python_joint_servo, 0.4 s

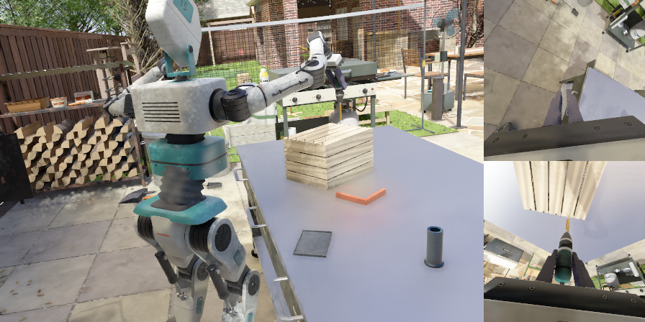R joints 103 35 -79 57 -113 84 -143, 713 -361 1124, 54 -18 -82, 30 95 -1, 34. L joints 69 68 -40 117 -109 103 108, 489 372 1067, 48 10 -87, 83 -35 43, 12. Torso joints 343. Base. Camera -1069 -991 1380, 79 54 -29, 53 -84 -11
right.servo_j([1.796, 0.617, -1.384, 0.999, -1.974, 1.458, -2.492])
right.gripper.move(0.034)
left.servo_j([1.207, 1.178, -0.692, 2.037, -1.895, 1.804, 1.894])
left.gripper.move(0.012)
torso.move(0.343)
base.move(0.000, 0.000, 0.000)

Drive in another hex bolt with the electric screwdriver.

right.servo_j([1.775, 0.644, -1.384, 1.051, -1.976, 1.446, -2.461])
right.gripper.move(0.000)
left.servo_j([1.206, 1.181, -0.691, 2.038, -1.894, 1.802, 1.893])
